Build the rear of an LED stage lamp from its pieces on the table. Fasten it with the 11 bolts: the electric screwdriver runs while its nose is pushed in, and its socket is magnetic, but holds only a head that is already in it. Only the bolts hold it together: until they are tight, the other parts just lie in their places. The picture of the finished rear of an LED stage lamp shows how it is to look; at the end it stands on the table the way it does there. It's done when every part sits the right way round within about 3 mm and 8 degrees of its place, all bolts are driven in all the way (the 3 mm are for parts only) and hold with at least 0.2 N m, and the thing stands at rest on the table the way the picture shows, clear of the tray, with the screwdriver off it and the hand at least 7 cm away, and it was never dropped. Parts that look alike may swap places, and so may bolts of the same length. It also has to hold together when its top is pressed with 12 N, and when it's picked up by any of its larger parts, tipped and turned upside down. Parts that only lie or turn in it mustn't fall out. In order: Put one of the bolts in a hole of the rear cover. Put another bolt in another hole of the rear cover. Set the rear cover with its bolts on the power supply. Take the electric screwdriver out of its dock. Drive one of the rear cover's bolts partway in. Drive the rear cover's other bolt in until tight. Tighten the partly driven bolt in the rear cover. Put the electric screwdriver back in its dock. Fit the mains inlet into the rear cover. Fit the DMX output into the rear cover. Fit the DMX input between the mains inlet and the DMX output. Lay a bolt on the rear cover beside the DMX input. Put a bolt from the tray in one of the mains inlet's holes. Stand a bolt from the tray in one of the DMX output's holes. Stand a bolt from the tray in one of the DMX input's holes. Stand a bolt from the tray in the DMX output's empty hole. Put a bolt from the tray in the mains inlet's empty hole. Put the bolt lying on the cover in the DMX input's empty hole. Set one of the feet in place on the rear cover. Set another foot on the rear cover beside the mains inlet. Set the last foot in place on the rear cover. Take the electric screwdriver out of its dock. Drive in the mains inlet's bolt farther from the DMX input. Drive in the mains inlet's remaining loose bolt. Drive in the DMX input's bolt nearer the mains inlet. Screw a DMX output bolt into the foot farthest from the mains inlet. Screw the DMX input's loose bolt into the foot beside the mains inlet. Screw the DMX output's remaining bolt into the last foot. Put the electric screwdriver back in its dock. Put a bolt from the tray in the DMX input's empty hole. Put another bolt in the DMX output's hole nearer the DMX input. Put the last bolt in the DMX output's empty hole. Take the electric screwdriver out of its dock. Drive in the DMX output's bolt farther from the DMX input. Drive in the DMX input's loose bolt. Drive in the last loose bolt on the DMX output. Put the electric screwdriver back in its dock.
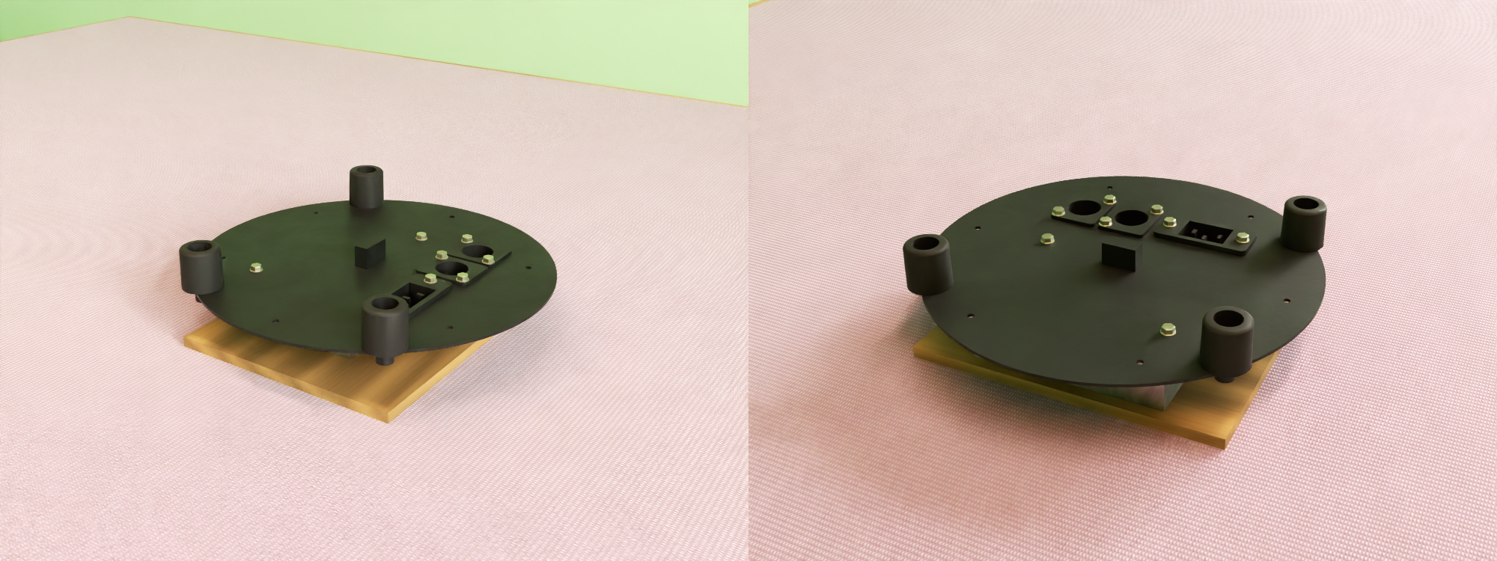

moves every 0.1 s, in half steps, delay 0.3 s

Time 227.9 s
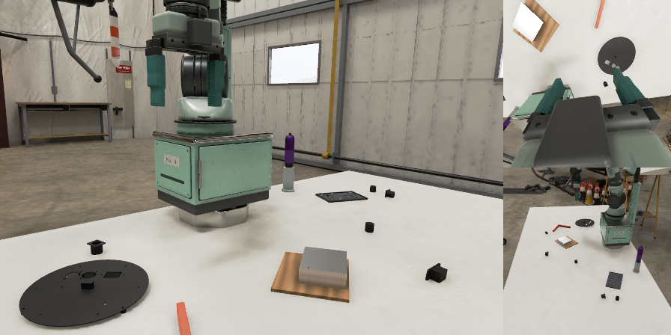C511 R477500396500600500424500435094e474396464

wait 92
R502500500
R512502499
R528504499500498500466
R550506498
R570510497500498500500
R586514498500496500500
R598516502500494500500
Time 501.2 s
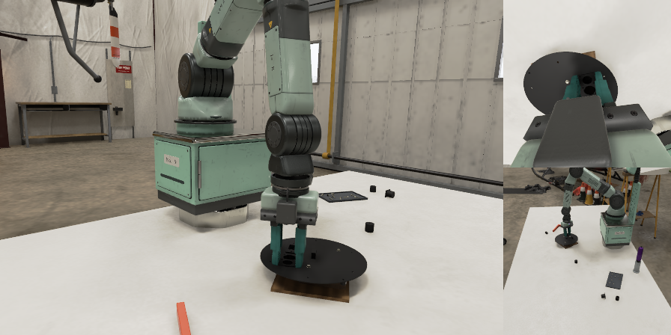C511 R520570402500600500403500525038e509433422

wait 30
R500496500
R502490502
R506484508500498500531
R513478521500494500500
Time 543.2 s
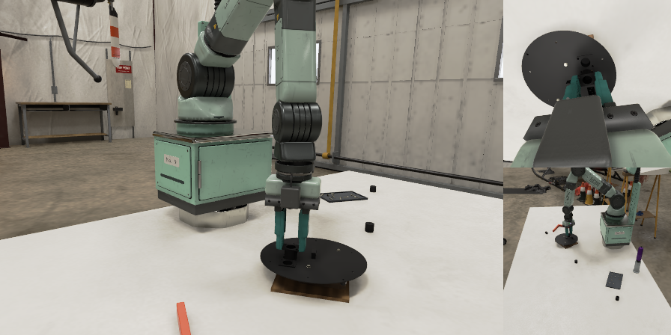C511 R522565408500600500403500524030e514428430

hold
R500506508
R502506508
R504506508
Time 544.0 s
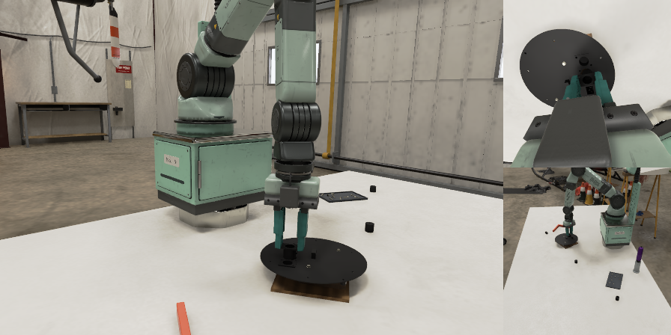C511 R522565409499600499403500524030e515428430

R502506494
R500506496
R498506496
R496504496
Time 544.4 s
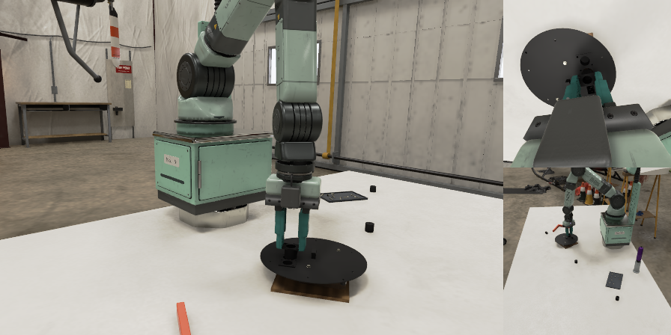C511 R522565409500600500403500524030e515428430

R494504498
R494506502
hold
R496506506
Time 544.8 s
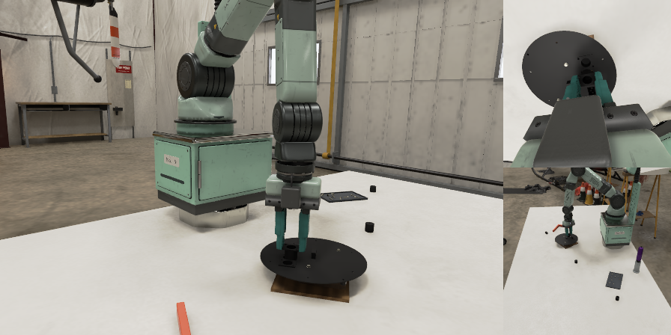C511 R522565408500600500403500524030e514428430

R498504508
R500506508
hold
R504506502
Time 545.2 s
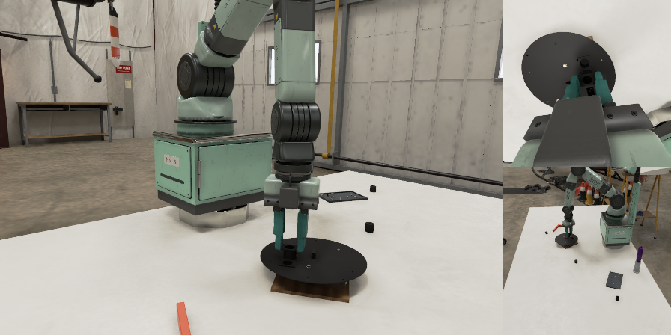C511 R521565409500600499403500524030e514428430

hold
R504504500
R502504498500504500500
R500506498
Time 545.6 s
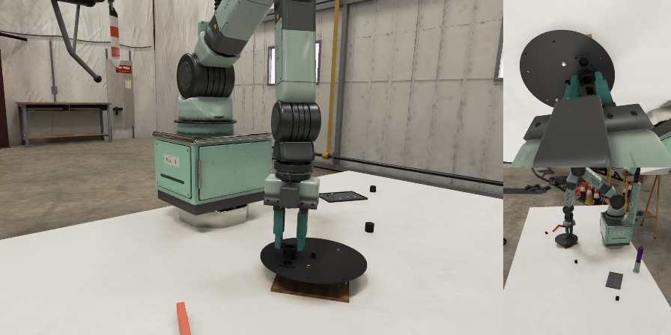C511 R522565409499600500403499524030e515428430

R500504500500500498500
hold
R502502500
R502504500
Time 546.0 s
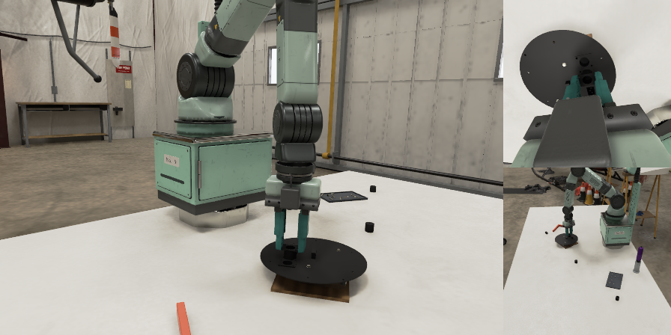C511 R522566409499600500403499526030e515429429

R502506500
R500506500500500500500
R500508500
R500508500500500502500
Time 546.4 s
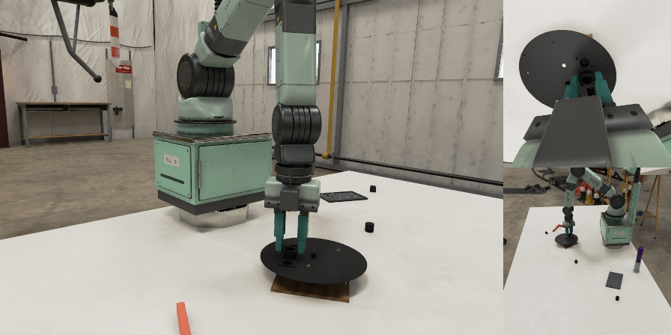C511 R522567409500600500403500526030e515429429

R500506500
R500504500
R500506500
R500506500
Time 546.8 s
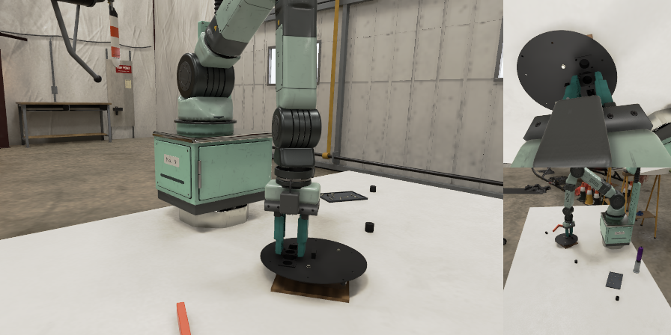C511 R522568409499600500403499526030e516431429

R500506500
R500506500
R500506500
R500506500
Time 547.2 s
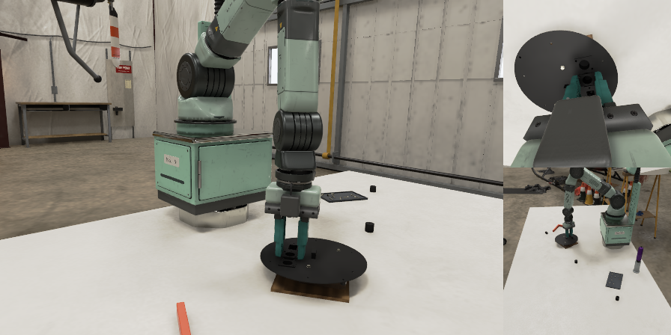C511 R522569409499600500403499526030e516432428

R500508500
R500510500500500500500
R500508502
R500506502500500500500
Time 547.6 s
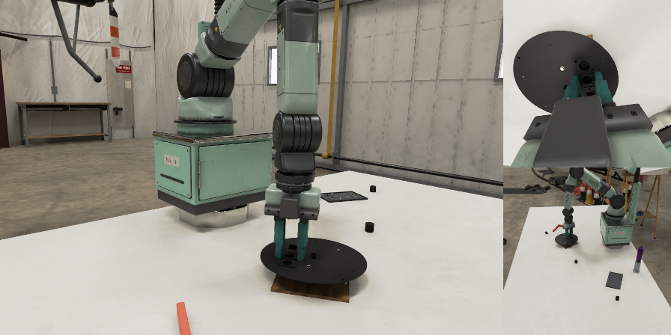C511 R522570409499600500403499526030e516432427

hold
R500506502502498498500
hold
R500500500500500500500
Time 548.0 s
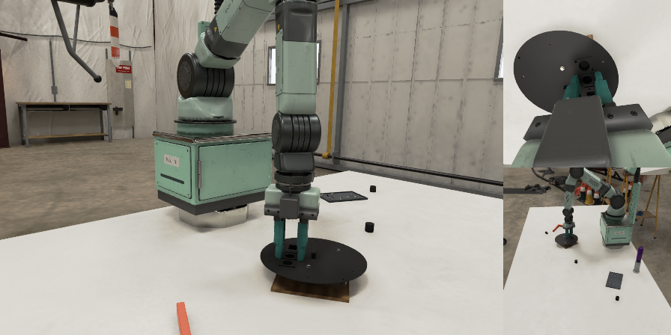C511 R522570409500600500403500526030e515432427

hold
hold
hold
hold
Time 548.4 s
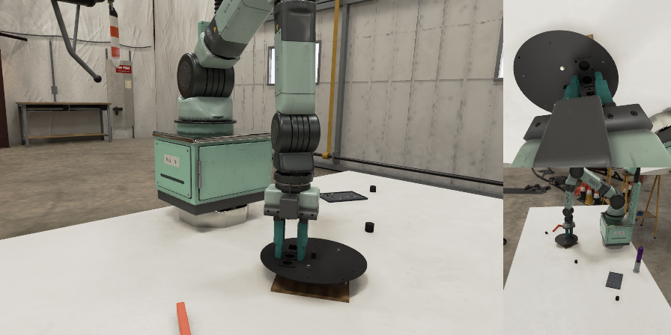C511 R522570409500600500403500525030e515432427

hold
R500500500500500500515
R500500500500500500507
hold
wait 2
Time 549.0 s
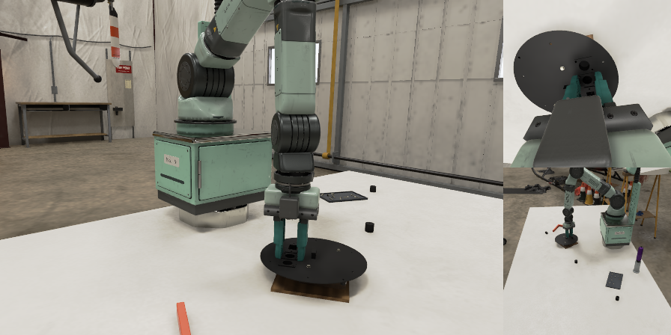C511 R522570409500600500403500525044e515432426

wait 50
R500498500
R500492502
R506484504500500500485
R520478509500498500500
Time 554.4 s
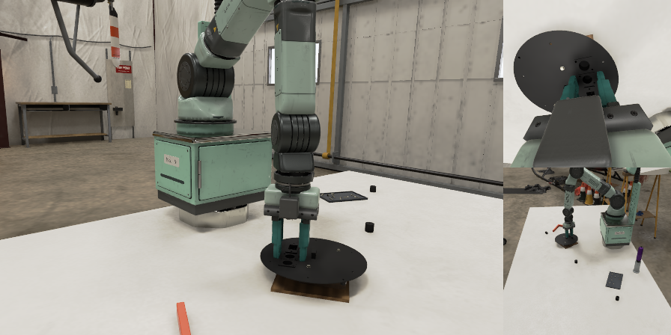C511 R522570409500600500403500525037e515432427

R537476518500496500500
R551476530502492500500
R568480541504490500500
R578486551504488500500
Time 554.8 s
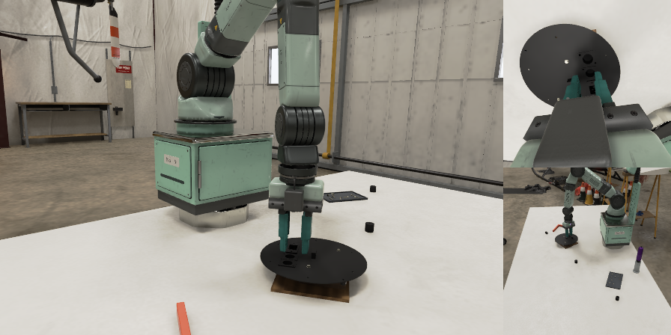C511 R526566411500600500403500524022e517428431

R581490559504488500500
R579492563502488500500
R575494567504488500500
R573494571504486500500
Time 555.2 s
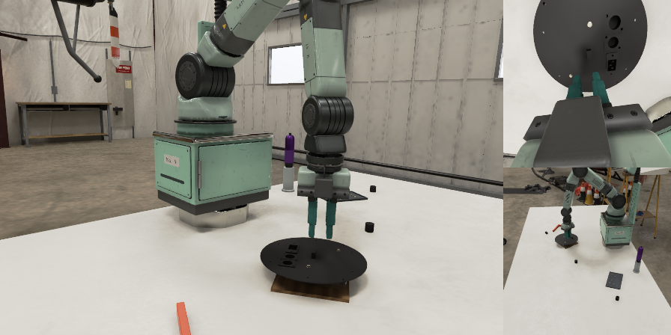C511 R542562422500600503401500516022e527427443

R567496575504486500500
R562500581504486498500
R558500584504488498500
R554500588504488500500
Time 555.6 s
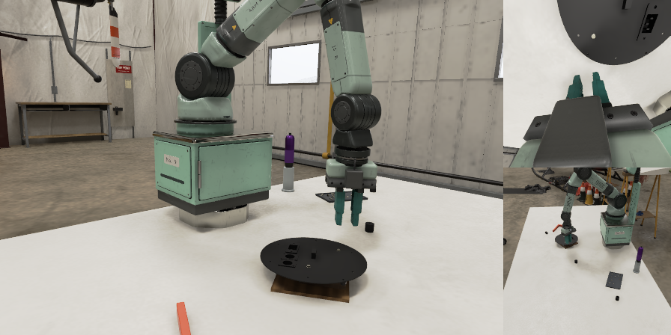C511 R558561437500600505400499506022e536427455

R550500590504488500500
R544500590504488500500
R540502594504488500500
R532504599504488500500
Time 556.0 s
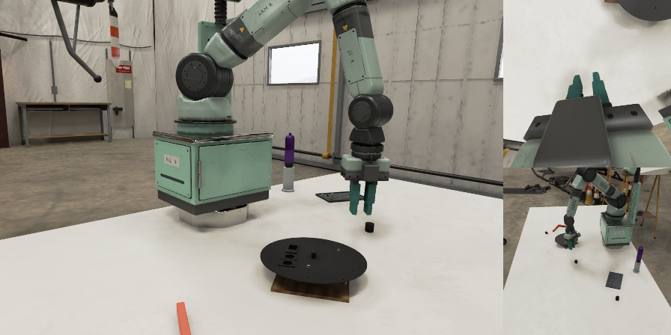C511 R569561455500600508400500497022e541428467

R528504599504488500500
R524504599504486500500
R518506601504486500500
R510508598502488502500
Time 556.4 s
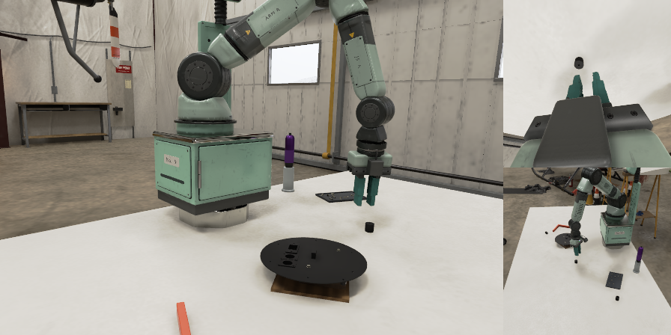C511 R577562476499599510401500488022e545429479

R506508600502488502500
R500508602504488500500
R496508600504488500500
R490510599504488500500
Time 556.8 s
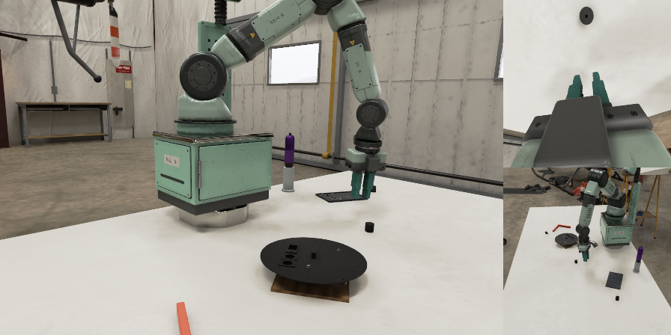C511 R580563498496599512402499478022e547431493

R484512601504488502500
R478514601504488502500
R476516593504488500500
R472518589504488500500
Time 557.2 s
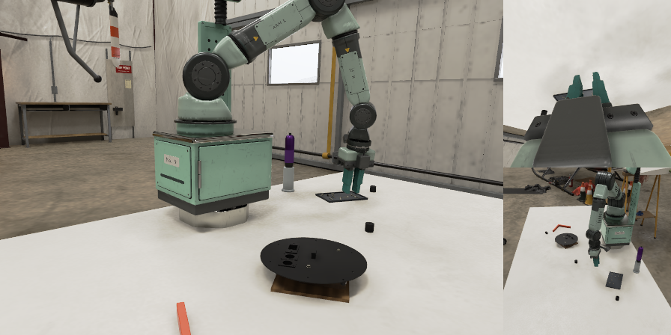C511 R578566519495599515405499469022e547433505

R471518577502490502500
R477518559502494502500
R484518541502496500500
R491514522
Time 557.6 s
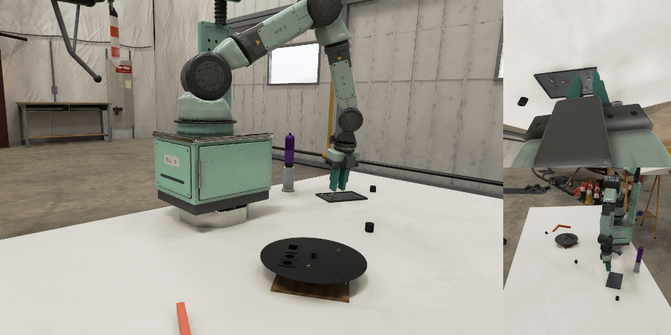C511 R571570540492598516408499461022e546436516

R496508510
hold
hold
hold
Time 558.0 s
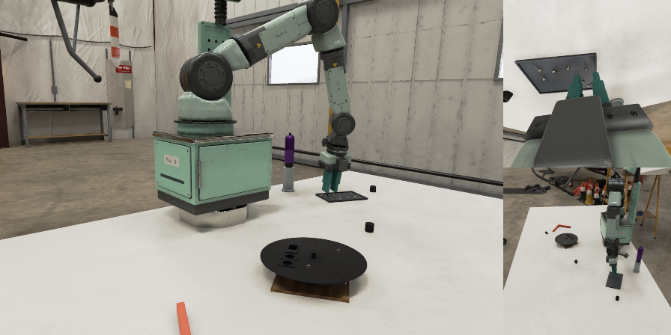C511 R570572544492598517408500460022e547439520

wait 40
R500500500500498500488
R500502500500500500500
R500504500
R500506500500502500500
R502510500500504500500
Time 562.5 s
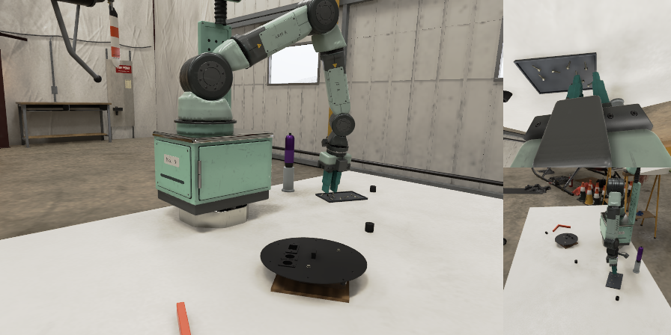C511 R569572544492598517409500459020e547439520

R502512500500506500500
R500512500
R500510500502504500500
R502510500502504500500
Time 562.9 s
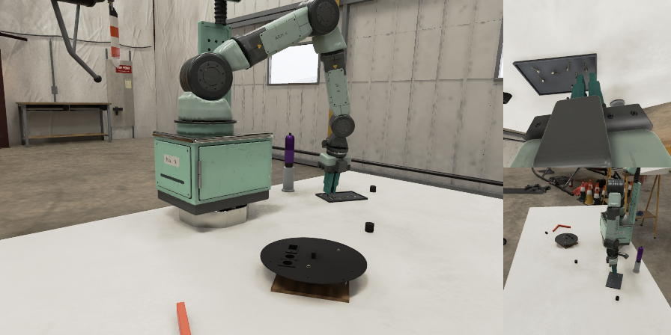C511 R570574544493598517408500462010e548441520

R502510498
R500508500500502500500
R500506500
R500506502
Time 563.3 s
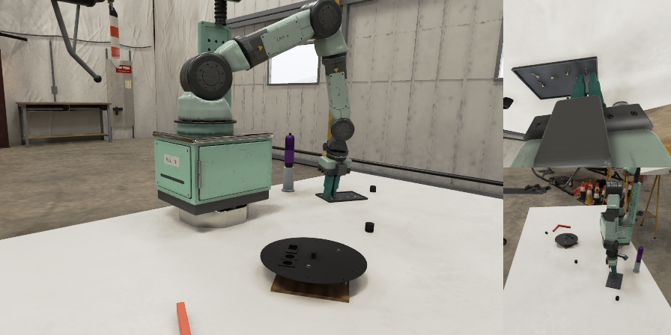C511 R570577544493598518407500464010e549442518

R500506500
R500504500
R500500500
hold
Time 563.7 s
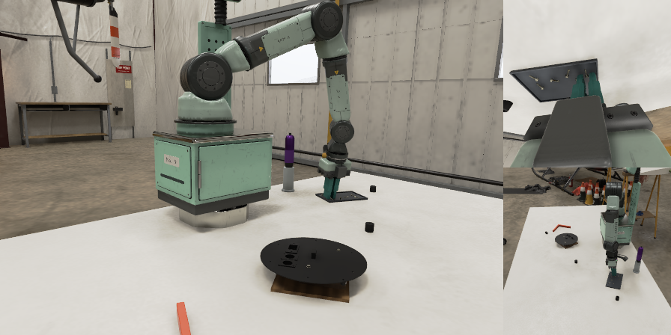C511 R570578544493598518406500465010e550443519

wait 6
R500500500500500500490
hold
hold
hold
hold
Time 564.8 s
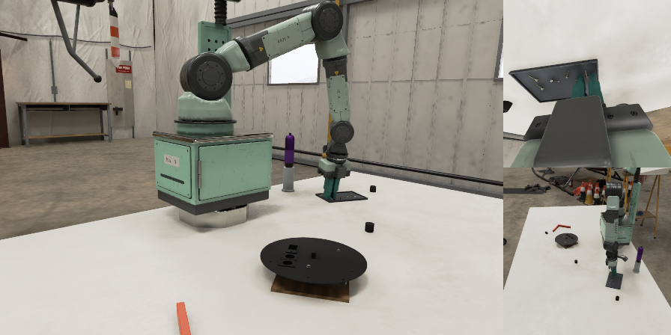C511 R570578544493598518406500465006e550443519

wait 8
R500498500
R500494498
R504486492502502500500
R509480480504504502500
R514476461508508504500
R517474439514512505500
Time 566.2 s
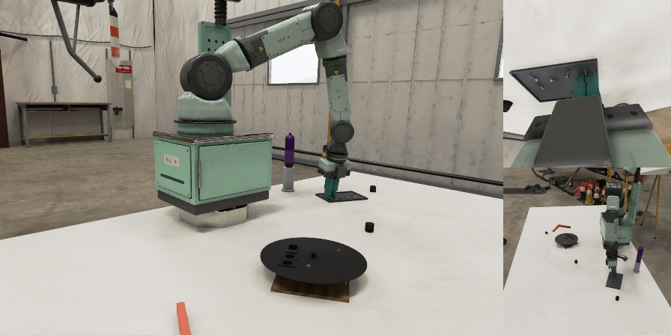C511 R570577544493598518406500465006e549442517

R523474421518516505500
R524476413520518505500
R524478405522520505500
R518480403522520505500
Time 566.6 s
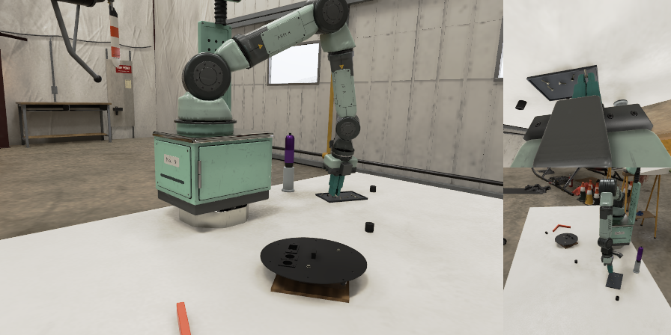C511 R573572534492596526404500472006e552439499

R514482401524520503500
R510484399524520503500
R504484400524520503500
R500486400524520501500
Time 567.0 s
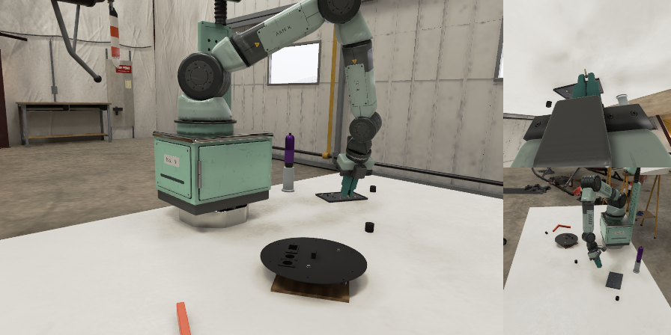C511 R577567513494591542401500486006e550439470

R492488404522520499500
R486488401522522499500
R479486397524522497500
R474488401524522497500
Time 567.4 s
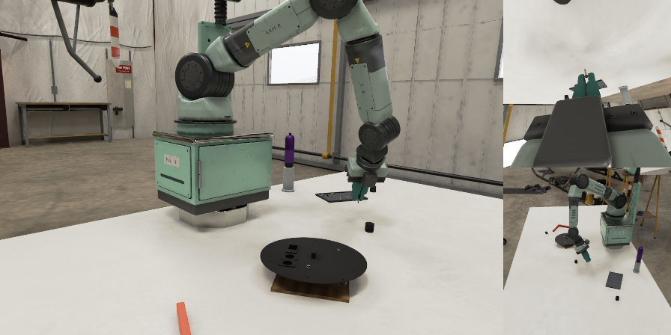C511 R578564492501582558400500501006e542443445

R468488403524522497500
R464490403524520495500
R458492404524520493500
R454492410524522493500
